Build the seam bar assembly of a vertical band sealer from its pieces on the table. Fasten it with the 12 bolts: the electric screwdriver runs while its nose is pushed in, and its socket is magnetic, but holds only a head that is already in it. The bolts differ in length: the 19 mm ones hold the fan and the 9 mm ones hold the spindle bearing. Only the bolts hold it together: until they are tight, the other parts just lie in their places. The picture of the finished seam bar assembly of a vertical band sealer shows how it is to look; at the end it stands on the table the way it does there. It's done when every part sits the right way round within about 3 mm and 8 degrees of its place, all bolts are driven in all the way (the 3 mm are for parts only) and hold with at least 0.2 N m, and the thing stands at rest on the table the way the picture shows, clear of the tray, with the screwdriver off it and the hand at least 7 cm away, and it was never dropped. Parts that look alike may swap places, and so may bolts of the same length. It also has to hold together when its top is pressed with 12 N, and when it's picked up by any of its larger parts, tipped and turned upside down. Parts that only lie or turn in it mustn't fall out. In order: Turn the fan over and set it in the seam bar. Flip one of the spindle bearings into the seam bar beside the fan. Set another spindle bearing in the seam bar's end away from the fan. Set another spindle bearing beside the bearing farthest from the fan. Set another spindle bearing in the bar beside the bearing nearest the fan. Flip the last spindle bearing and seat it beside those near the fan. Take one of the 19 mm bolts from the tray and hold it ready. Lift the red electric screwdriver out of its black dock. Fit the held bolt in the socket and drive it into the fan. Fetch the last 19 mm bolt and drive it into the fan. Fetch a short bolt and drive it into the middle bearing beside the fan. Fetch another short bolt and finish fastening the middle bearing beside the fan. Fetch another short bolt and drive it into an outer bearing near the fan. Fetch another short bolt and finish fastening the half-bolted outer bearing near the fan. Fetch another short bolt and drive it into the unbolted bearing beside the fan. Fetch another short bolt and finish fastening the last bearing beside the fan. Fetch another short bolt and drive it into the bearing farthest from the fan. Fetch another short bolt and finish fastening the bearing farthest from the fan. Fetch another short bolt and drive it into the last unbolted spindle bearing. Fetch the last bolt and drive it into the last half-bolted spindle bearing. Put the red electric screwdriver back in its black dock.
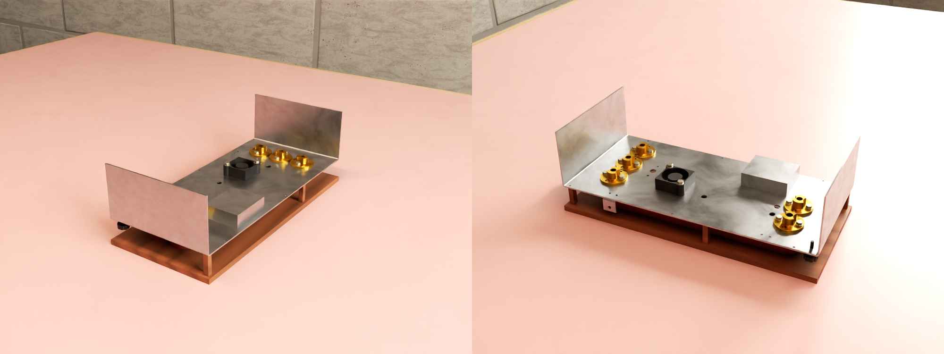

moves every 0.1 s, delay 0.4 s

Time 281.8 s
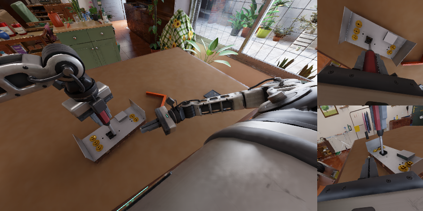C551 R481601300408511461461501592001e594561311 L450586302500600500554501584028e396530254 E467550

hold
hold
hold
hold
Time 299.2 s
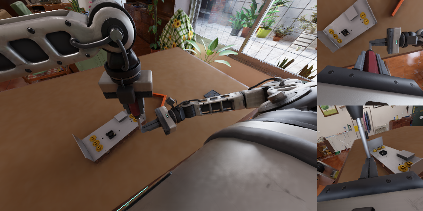C551 R481601300408511461461500592001e594561310 L481570300501600500600499505028e416522269 E467550

hold
L500499500
hold
hold
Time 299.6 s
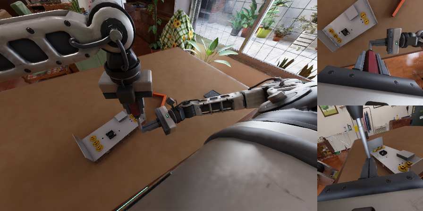C551 R481601300408511462461500592001e594561310 L481570300501600500600499505028e416522268 E467550

hold
hold
hold
hold
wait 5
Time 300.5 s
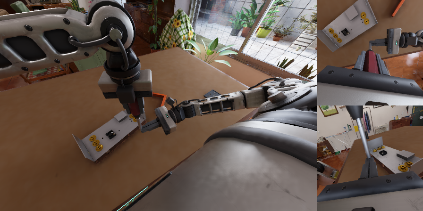C551 R481601300408511462461500592001e594561310 L481570300501600500600499505028e416521268 E467550

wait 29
R500500500500500500515
R500500500500500500508
hold
hold
R502500501499500500500 L499498500
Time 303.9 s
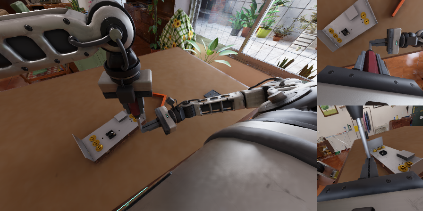C551 R481601300408511462461500592001e594561310 L481570300501600500600499505028e416521268 E467550

R507500504498500499500 L495495500
R515501508496501495500 L487492501
R524503514492503490500 L475493501
R532504520487504484500 L464496501
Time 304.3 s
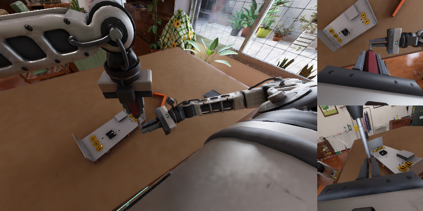C551 R481601300408511462461500592009e594561310 L481570300500600500600500505028e416521268 E467550

R539505524481507477500 L453499500
R543505527477510472500 L448503501
R543505529475512470500 L448508502
R544506531475515470500 L453512503
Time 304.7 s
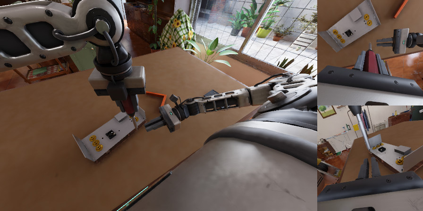C551 R487601303409516463464509593009e597555310 L475567301500600500600500505028e412520266 E467550

R546507532476518470500 L461516502
R547506532478520470500 L472517500
R546505532479522471500 L484515499
R545505531480525472500 L493509500
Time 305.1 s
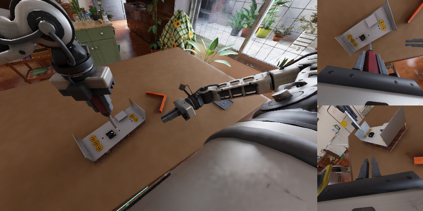C551 R505603315415539466487549586009e603538308 L454569301501600500600499505028e398523255 E467550

R544506531482527472500 L498504500
R543506531484529473500
R544505531486531474500
R545504531488532475500e500496499
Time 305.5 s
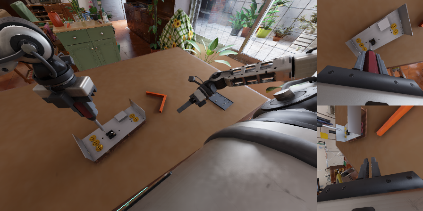C551 R525606329428564471537569562009e606528304 L441576302501600500600499505028e392527249 E467550

R546503532490533475500
R546502532493535476500
R547502530495536477500 L500499500
R547503529497536479500
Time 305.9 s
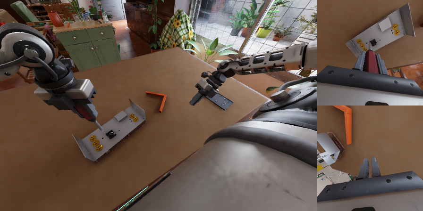C551 R544608342448583480581556520009e606523303 L441577302500600500600500505028e392528248 E467550

R546506529500535481500
R541509528501532483500
R533512524502526486500
R524514517502519490500
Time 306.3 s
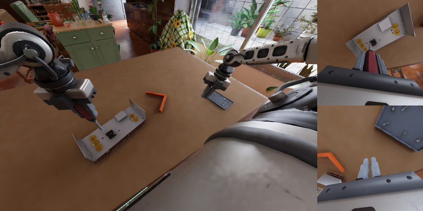C551 R564609356473596490592523469009e606522304 L441577302500600500600500505028e392528248 E467550

R514513510502511495500
R507509505501505498500
hold
R500501500
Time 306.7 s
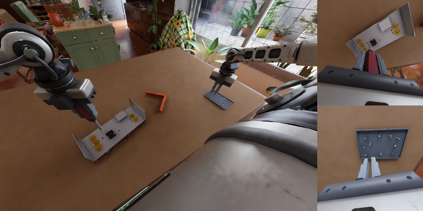C551 R582613367495600498571502430009e605527306 L441577302500600500600500505028e392528248 E467550

hold
hold
hold
hold
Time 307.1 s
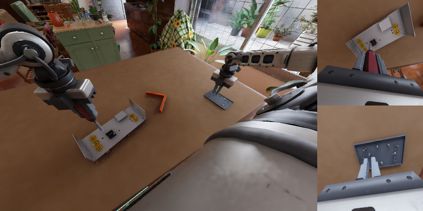C551 R587617370500600499563500423009e604532307 L441577302500600500600500505028e392528248 E467550

hold
hold
hold
hold
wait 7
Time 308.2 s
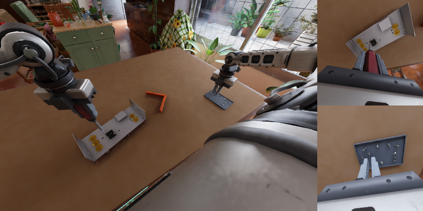C551 R586617370499600499564500423009e604531307 L441577302500600500600500505028e392528248 E467550

hold
hold
hold
hold
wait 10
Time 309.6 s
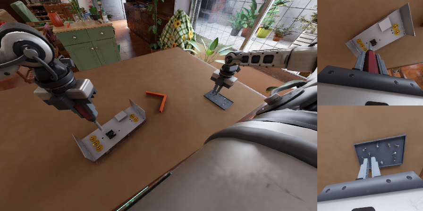C551 R586617370499600499564500423009e604531307 L441577302500600500600500505028e392528248 E467550

hold
hold
hold
hold
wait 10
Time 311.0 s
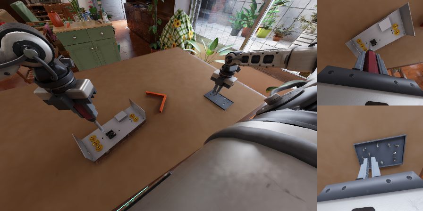C551 R586617370499600499564500423009e604531307 L441577302500600500600500505028e392528248 E467550

hold
hold
hold
hold
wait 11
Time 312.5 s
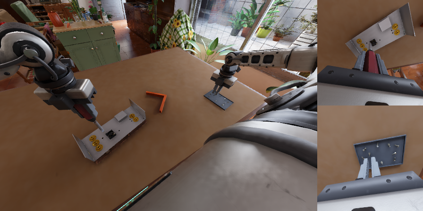C551 R586617370499600499564500423009e604531307 L441577302500600500600500505028e392528248 E467550

hold
hold
hold
hold
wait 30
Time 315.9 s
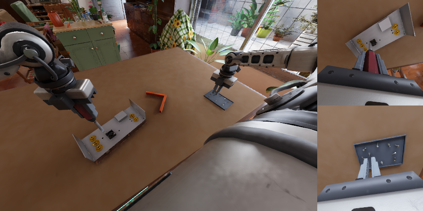C551 R586617370499600499564500423009e604531307 L441577302500600500600500505028e392528248 E467550

hold
hold
hold
hold
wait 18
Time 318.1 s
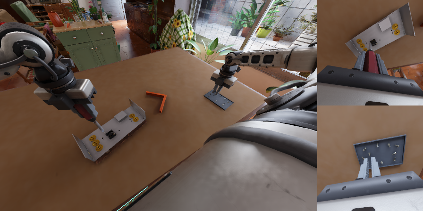C551 R586617370499600499564500423009e604531307 L441577302500600500600500505028e392528248 E467550

R500502500 L501501500
R500505500 L501502501
R500509500500500499500 L501503501
R501510500 L501503500
R501510500 L500504500
R500509500 L500504500
R500507500 L500503500
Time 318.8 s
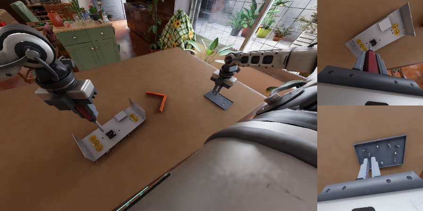C551 R586618370499600499564500423009e604532307 L441578302500600500600500505028e392528249 E467550

R500504500 L500502500
R500502500 L500502500
R500501500500500500491 L500502500
hold
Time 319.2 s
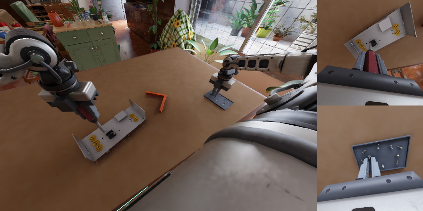C551 R586622370500600499564499423009e604535308 L441580302500600500600500505028e392529249 E467550

hold
hold
hold
hold
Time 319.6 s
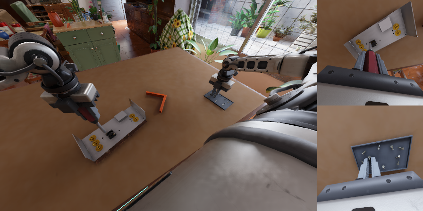C551 R586623370500600500564500423003e604536308 L441581302500600500600500505028e392529249 E467550

hold
hold
hold
Le501508501
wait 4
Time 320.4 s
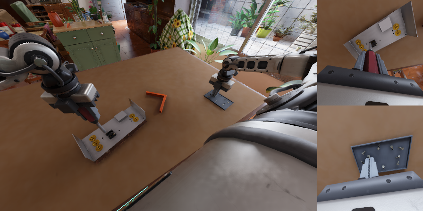C551 R586623370500600499564499423001e604536308 L441581302500600500600500505028e392530249 E467550

hold
hold
hold
hold
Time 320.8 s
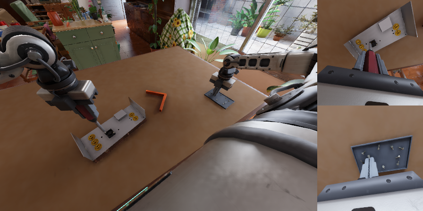C551 R586619368500600499564499423001e604533306 L441577300500600500600500505028e392528247 E467550

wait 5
L500500501
L500501501
L500503501
L500504501
L500504500
L500502500
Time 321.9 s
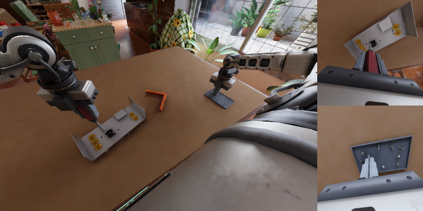C551 R586619368500600499564499423001e604533306 L441577300500600500600500505028e392528247 E467550

L500502500
L500502500
hold
L500501501
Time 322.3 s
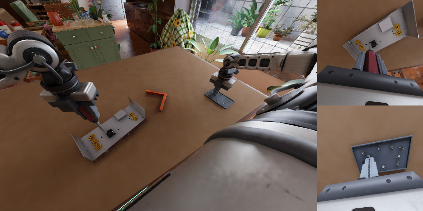C551 R586619368500600499564499423001e604533306 L441579300500600500600500505028e392529247 E467550

hold
hold
hold
Le500506500
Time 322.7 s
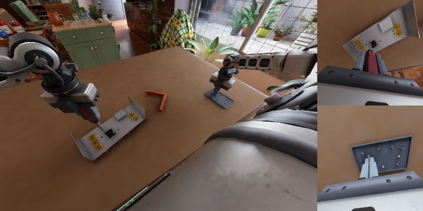C551 R586619368500600499564499423001e604533306 L441580300500600500600500505028e391529247 E467550

L500502500
L500504500
L500504501
L500505501
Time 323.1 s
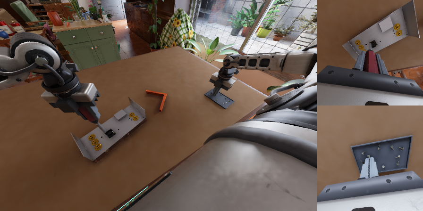C551 R586619368500600500564499423001e604533306 L441580300500600500600500505028e392529248 E467550

L500505501
L500505500
L500506500
hold
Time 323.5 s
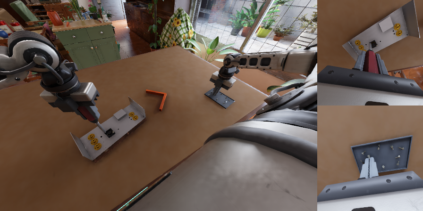C551 R586618369500600500564499423001e604532306 L441579300500600500600500505028e392530248 E467550

hold
hold
hold
hold
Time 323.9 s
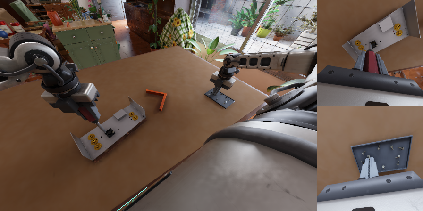C551 R586618369500600500564500423001e604532306 L441580300500600500600500505028e392530247 E467550

L500505501
L500506501
hold
L500506500
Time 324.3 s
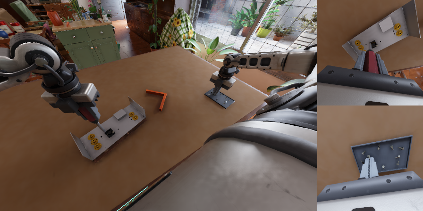C551 R586618369500600500564500423001e604532306 L441580300500600500600500505028e392530248 E467550

hold
R500500500
R500497500
R497493498500498501500 L500506501
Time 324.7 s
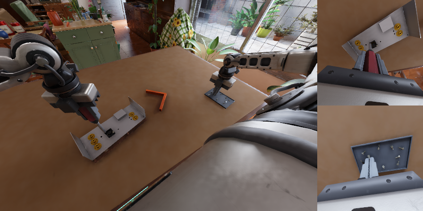C551 R586618369500600500564500423001e604532306 L441580300500600500600500505028e392530248 E467550

R491487494499494503500
R482485488498487506500
R472484483498479510500
R462486477498471514500
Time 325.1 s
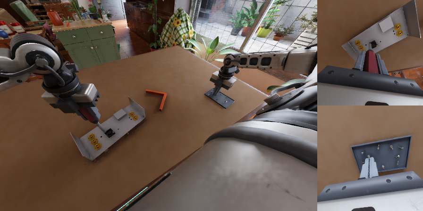C551 R586617368500600499564499423001e604532306 L441580300500600500600500505028e391530247 E467550

R455489470499465517500
R452492467501462520500 L500506500
R452493467503462522500
R451493467505463523500
